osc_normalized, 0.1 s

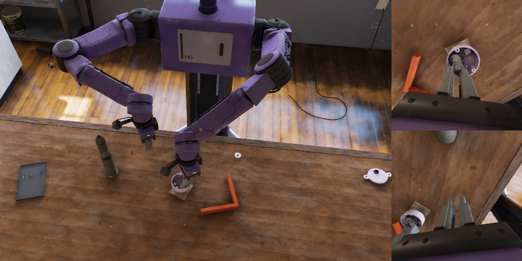R 440 -167 867, 0 1 -100, -86 -50 -1, 15. L 539 -4 829, 0 0 -100, -82 -57 0, 16. Base. Camera 1179 113 1923, -61 -9 -79, -14 99 0

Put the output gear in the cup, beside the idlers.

[0.000, 0.000, 0.000, 0.000, 0.000, 0.000, 0.68, -0.005, -0.002, 0.018, 0.000, 0.000, 0.000, 0.65, 0.000, 0.000, 0.000]
